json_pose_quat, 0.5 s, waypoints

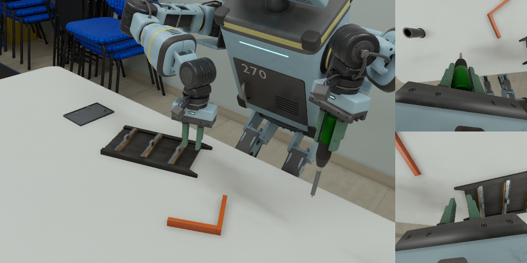R 480 -5 869, 0 0 -100, 38 -93 0, 26. L 470 346 1030, 2 0 -100, -33 -94 0, 31. Base. Camera 1244 576 1461, -70 -51 -50, -63 77 8
{"right": {"position": [0.480, -0.005, 0.869], "rotation": [0.001, 0.981, 0.192, -0.003], "gripper": 0.026}, "left": {"position": [0.470, 0.346, 1.030], "rotation": [0.001, 0.986, -0.169, 0.009], "gripper": 0.031}, "base": [0.000, 0.000, 0.000]}

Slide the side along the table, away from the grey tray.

{"right": {"position": [0.479, -0.006, 0.869], "rotation": [0.000, 0.981, 0.192, -0.002]}, "left": {"position": [0.469, 0.345, 1.032], "rotation": [0.000, 0.986, -0.169, 0.009], "gripper": 0.000}, "base": [0.000, 0.004, 0.000]}
